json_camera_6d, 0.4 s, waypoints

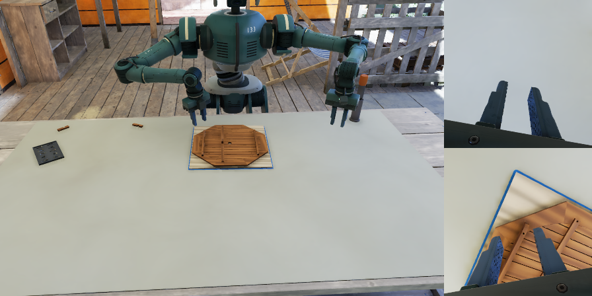R -98 -120 1467, 8 76 64, 77 -46 45, 40. L 447 -99 1316, 1 83 56, -86 -28 43, 28. Base. Camera 793, -1 -83 -55
{"right": {"position": [-0.098, -0.120, 1.467], "rotation": [-0.633, -0.458, 0.625, 0.770, -0.456, 0.445], "gripper": 0.040}, "left": {"position": [0.447, -0.099, 1.316], "rotation": [-0.515, 0.481, -0.709, -0.857, -0.278, 0.434], "gripper": 0.028}, "base": [0.000, 0.000, 0.000]}

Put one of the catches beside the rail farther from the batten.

{"right": {"position": [-0.181, -0.131, 1.500], "rotation": [-0.752, -0.354, 0.556, 0.637, -0.605, 0.477], "gripper": 0.040}, "left": {"position": [0.447, -0.099, 1.316], "rotation": [-0.515, 0.481, -0.709, -0.857, -0.278, 0.434], "gripper": 0.028}, "base": [0.000, 0.000, 0.000]}
